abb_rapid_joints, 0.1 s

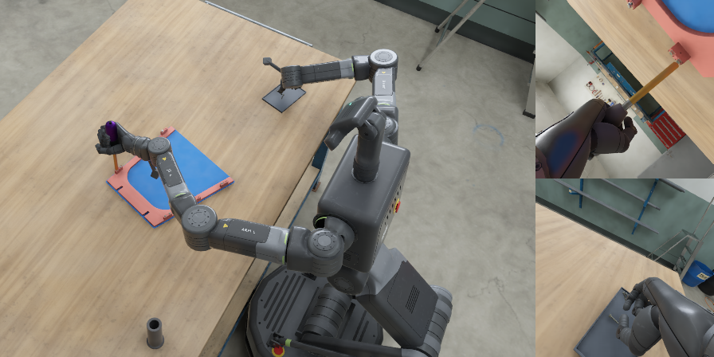R joints 82 76 -88 108 43 -93 133, 465 -508 32, 24 -4 -97, -5 -100 3, 0, tips 17 36 107, 19 58 108, 6 43 74, -10 40 66, -21 39 60. L joints 89 14 -89 56 1 -45 -5, 821 147 163, 75 65 -9, -63 76 17, 0, tips 36 -62 104, 20 -35 71, 6 -34 71, -9 -30 67, -21 -29 65. Torso joints 193. Base. Camera 2 1030 1631, 17 -57 -80, -89 -43 12
T_ROB_R: MoveAbsJ [82.5,76.0,-87.7,108.0,43.2,-93.1,132.9], vmax, fine, tool0;
T_ROB_R: g_MoveTo 0.0;
T_ROB_R: Set_thumb [17.2,35.8,106.6];
T_ROB_R: Set_index [18.7,58.2,107.9];
T_ROB_R: Set_middle [5.8,43.4,74.2];
T_ROB_R: Set_ring [-10.0,40.0,66.0];
T_ROB_R: Set_little [-21.1,38.8,59.7];
T_ROB_L: MoveAbsJ [89.1,14.4,-89.2,55.9,0.8,-45.1,-5.1], vmax, fine, tool0;
T_ROB_L: g_MoveTo 0.0;
T_ROB_L: Set_thumb [35.5,-61.8,103.6];
T_ROB_L: Set_index [19.7,-35.4,71.0];
T_ROB_L: Set_middle [5.6,-34.2,70.9];
T_ROB_L: Set_ring [-8.8,-29.8,67.1];
T_ROB_L: Set_little [-21.2,-28.5,65.3];
Set_torso [192.6];
Set_base [0.0,0.0,0.0];

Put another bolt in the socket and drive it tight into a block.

T_ROB_R: MoveAbsJ [82.4,76.1,-87.7,108.1,43.2,-93.0,132.9], vmax, fine, tool0;
T_ROB_R: Set_thumb [17.2,35.9,105.9];
T_ROB_R: Set_index [17.8,58.5,107.8];
T_ROB_R: Set_middle [6.2,43.3,73.7];
T_ROB_R: Set_little [-20.9,38.8,59.8];
T_ROB_L: MoveAbsJ [89.1,14.4,-89.1,55.9,1.3,-45.0,-5.3], vmax, fine, tool0;
T_ROB_L: Set_thumb [34.3,-64.1,102.6];
T_ROB_L: Set_index [21.0,-44.3,56.9];
T_ROB_L: Set_middle [5.5,-43.0,57.2];
T_ROB_L: Set_ring [-9.8,-39.7,50.9];
T_ROB_L: Set_little [-21.3,-39.5,47.2];
Set_base [-0.2,0.0,0.0];
